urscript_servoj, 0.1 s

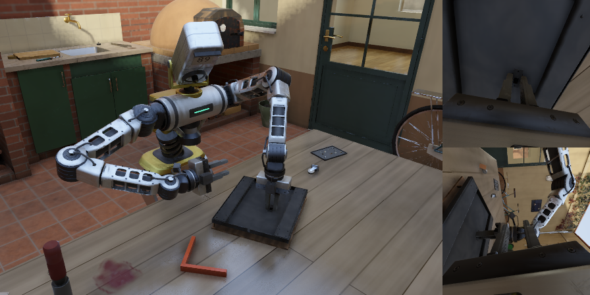R joints 57 78 -79 125 2 36 -35, 347 -108 189, 14 99 1, -18 1 98, 30. L joints 118 -6 -144 81 -40 49 165, 466 10 37, -1 0 -100, 92 39 -1, 16. Torso joints 308. Base. Camera 1073 -831 748, -65 63 -43, 70 72 1
servoj([0.9975, 1.3639, -1.3829, 2.1830, 0.0408, 0.6312, -0.6056]) # right
rq_move(185) # right
servoj([2.0577, -0.1019, -2.5154, 1.4136, -0.6917, 0.8498, 2.8764]) # left
rq_move(217) # left
set_torso([0.308])
set_base([0.000, 0.000, 0.0000])

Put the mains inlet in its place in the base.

rq_move(182) # left
set_base([0.000, 0.000, -0.0001])
